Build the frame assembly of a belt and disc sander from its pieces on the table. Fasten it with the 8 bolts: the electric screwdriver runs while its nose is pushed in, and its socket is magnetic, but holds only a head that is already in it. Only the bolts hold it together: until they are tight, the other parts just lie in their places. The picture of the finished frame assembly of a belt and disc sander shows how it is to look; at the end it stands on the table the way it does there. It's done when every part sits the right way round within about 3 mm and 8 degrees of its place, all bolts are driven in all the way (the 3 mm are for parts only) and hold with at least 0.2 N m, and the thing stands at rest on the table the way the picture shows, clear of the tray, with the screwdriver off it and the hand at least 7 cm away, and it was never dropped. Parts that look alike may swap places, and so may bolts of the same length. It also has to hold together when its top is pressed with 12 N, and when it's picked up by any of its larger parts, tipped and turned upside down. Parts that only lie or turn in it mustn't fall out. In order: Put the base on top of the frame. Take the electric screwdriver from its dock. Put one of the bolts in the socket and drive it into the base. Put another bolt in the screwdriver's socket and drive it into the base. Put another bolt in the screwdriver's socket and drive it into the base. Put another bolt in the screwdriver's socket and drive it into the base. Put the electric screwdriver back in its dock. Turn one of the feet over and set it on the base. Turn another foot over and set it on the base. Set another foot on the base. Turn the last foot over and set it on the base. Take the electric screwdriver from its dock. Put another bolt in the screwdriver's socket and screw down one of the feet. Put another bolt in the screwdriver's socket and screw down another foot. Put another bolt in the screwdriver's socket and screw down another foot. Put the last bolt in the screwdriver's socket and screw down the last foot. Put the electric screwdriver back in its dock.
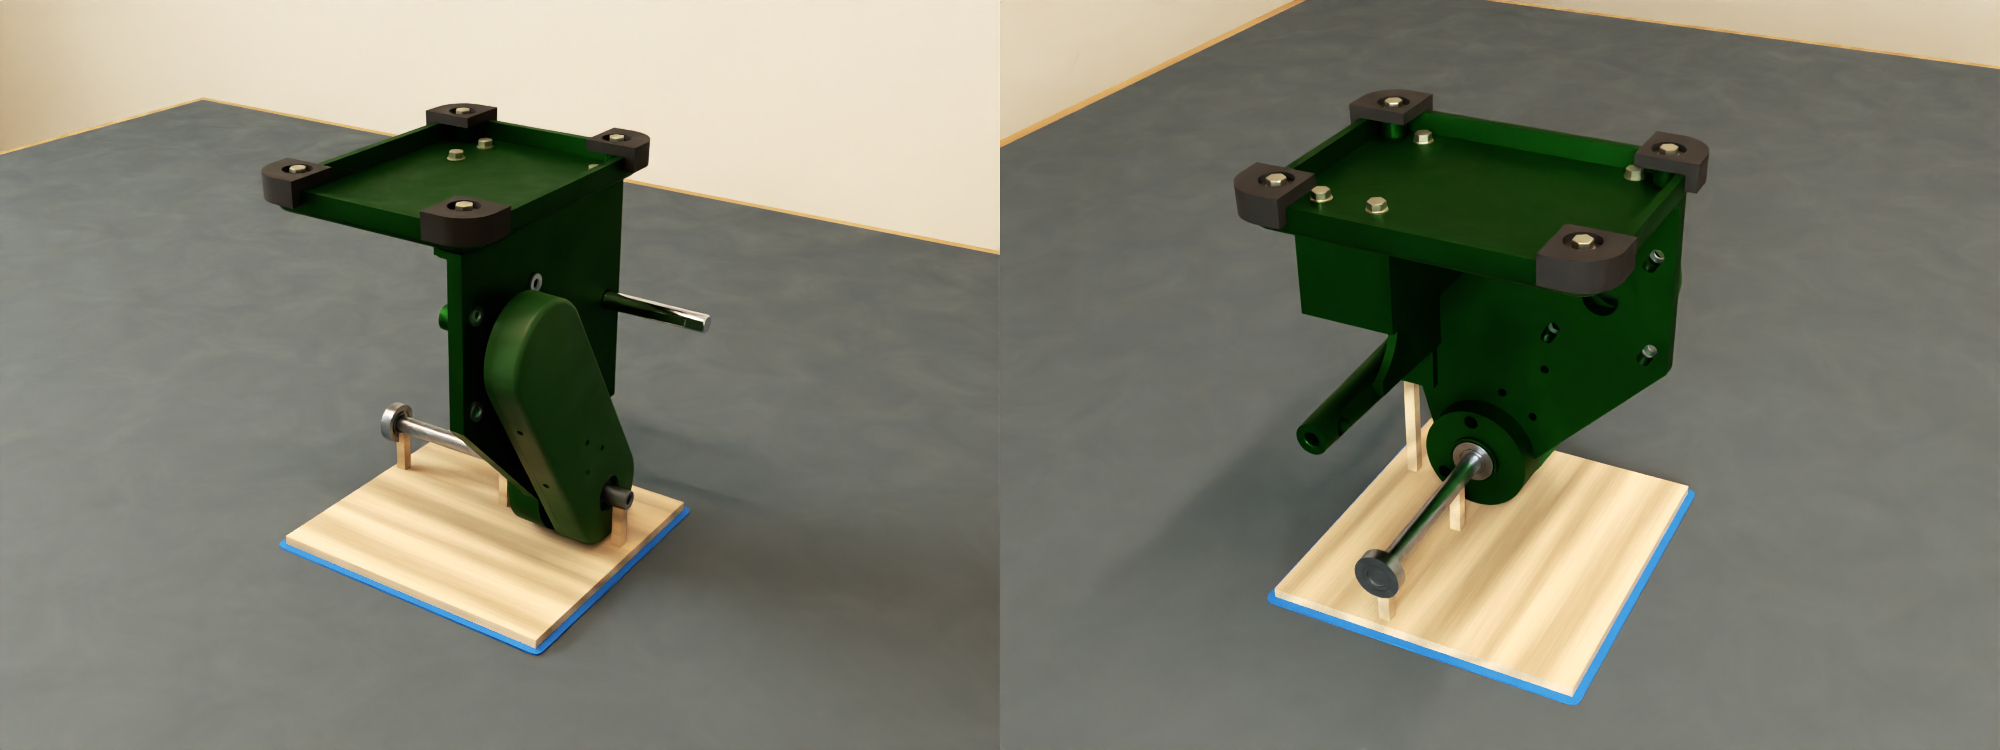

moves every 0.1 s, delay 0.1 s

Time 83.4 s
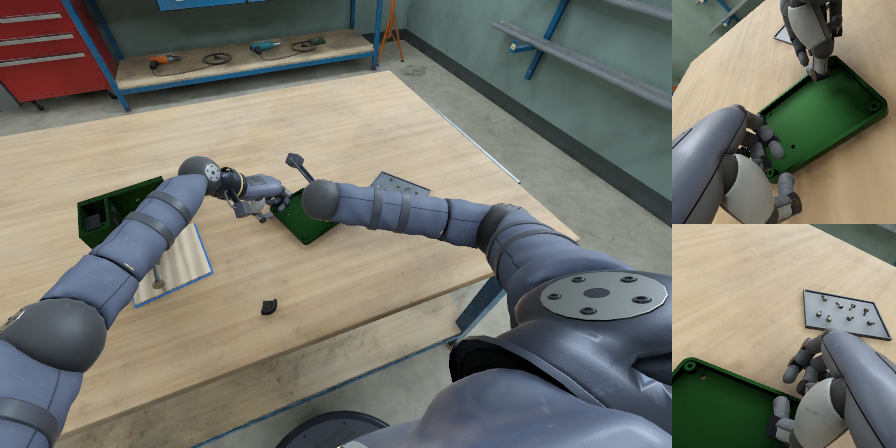C550 R497635376472591529574501567007t517531607i518562608m506544574r490540566l479539559e570596328 L462635372507600507426510433007t517469606i518437608m506456574r490460566l479461560e420583279 E470550

R500507499 L499506500
R500506499 L500506500e500498501
R500505500 L500504500
R500504500 L500502500
L500502500e498497501
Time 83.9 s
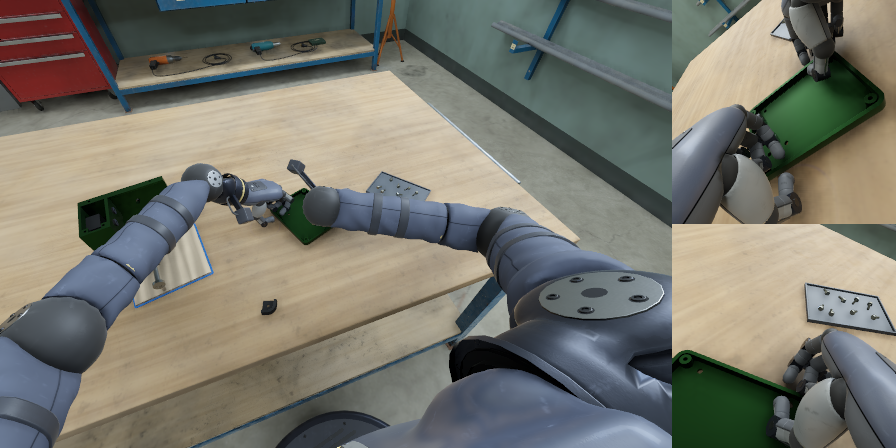C550 R497638376472591529574501567006t518532606i518562608m506544574r490540566l479539559e570598328 L463638372508599507426511434007t517469606i518437608m506456574r490460566l479461560e420583279 E470550

R501504501499501500500
R501503501 L499501500
hold
Rt499499501
Rt499503501i500496500 Lt500496500i500504500
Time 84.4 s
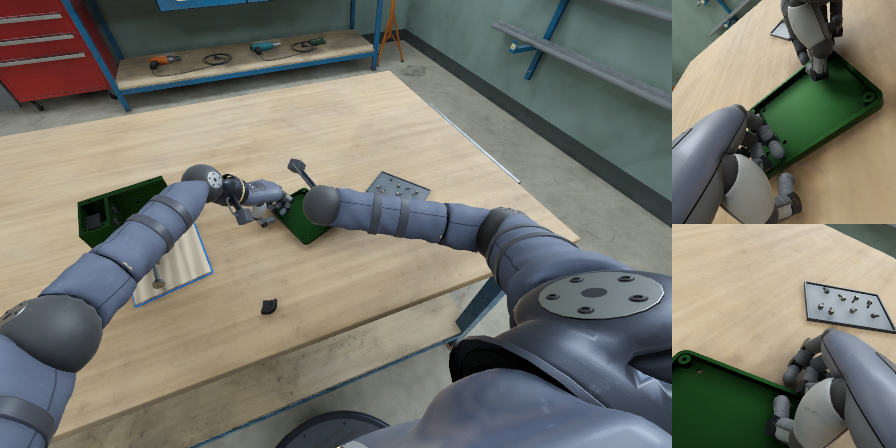C550 R497638376472591529575502566006t518532606i518562608m506544574r490540566l479539559e570598328 L463638372508599508426511434007t517469606i518437607m506456574r490460566l479461560e420582279 E470550

Rt499504501i500495500 Lt500495500
Ri501495500 Li500504500
Ri501495500 Li500504501
Rt499502500i500495500 Li500504501
Ri500495500 Lt500499500i500504501
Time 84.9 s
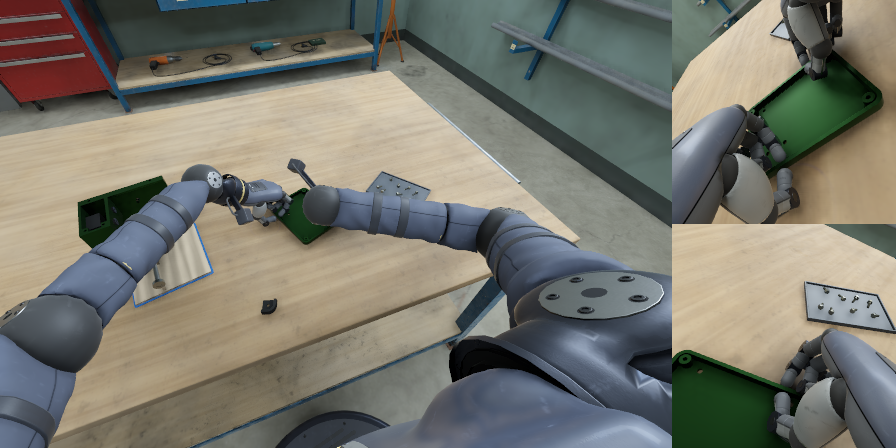C550 R497638376472591529575502566000t518536606i519556608m506544574r490540566l479539559e570598328 L463638372508599508426511434000t517464606i518443608m506456574r490460566l479461560e420582279 E470550

Rt499502501i500495500 Lt500498500i500505500
Rt499502501i500499500 Lt500497500i500505500
R500503500t499503501
Rt500500499i501497498 Lt500496500i500499500
Rt500505497i502491494m500500498r500500498l500500498 Lt501496497i501504497m500500499r500500499l500500499
Rt501510494i503486491m500500497r500500497l501500497 Lt502491494i502510494m500500497r500500497l501500497
